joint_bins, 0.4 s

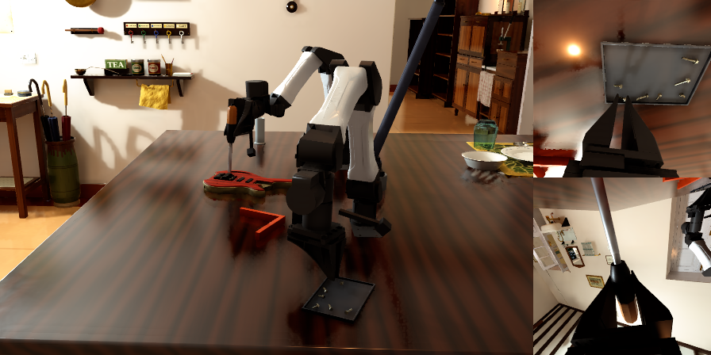R joints 28 10 128 -47 50 -4, 431 20 930, 37 93 -3, -93 37 -5, 29. L joints -67 20 102 57 89 -100, 166 646 786, 2 0 -100, 55 84 1, 13. Camera 263 1599 1262, 4 -96 -28, -100 -4 1

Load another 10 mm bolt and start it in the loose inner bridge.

128 128 128 128 128 128 65 124 135 102 140 128 204 41
